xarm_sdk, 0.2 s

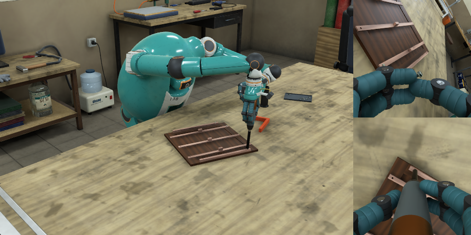R 669 -120 156, 1 1 -100, 22 -98 0, 20, tips 0 -19 144, 12 16 145, -12 19 145. L 456 89 131, -13 -92 -37, -66 -19 73, 0, tips 0 5 129, 12 -4 130, -12 -4 130. Base. Camera 1508 -1330 813, -66 63 -41, 69 72 -1
right.set_servo_cartesian([669.4, -119.6, 156.4, -179.8, -0.7, 12.6])
right.set_gripper_position(134)
right.move_thumb(0.0, -19.4, 144.5)
right.move_index(11.5, 16.3, 145.2)
right.move_middle(-11.5, 18.8, 145.0)
left.set_servo_cartesian([455.8, 89.1, 130.6, 116.8, -35.5, -24.6])
left.set_gripper_position(0)
left.move_thumb(0.0, 5.5, 128.5)
left.move_index(11.5, -3.9, 129.7)
left.move_middle(-11.5, -3.9, 129.8)
base.move(0.0, 0.0, 0.0)

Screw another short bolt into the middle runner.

right.set_servo_cartesian([670.3, -119.9, 149.6, -179.7, -0.7, 12.5])
right.set_gripper_position(35)
right.move_thumb(0.0, 1.4, 134.9)
right.move_index(11.5, 2.6, 139.5)
right.move_middle(-11.5, 1.3, 138.9)
left.set_servo_cartesian([456.5, 89.0, 130.6, 116.8, -35.4, -24.6])
left.move_thumb(0.0, 4.4, 128.0)
left.move_index(11.5, -3.2, 129.4)
left.move_middle(-11.5, -2.5, 128.7)
base.move(-0.1, 0.1, 0.0)
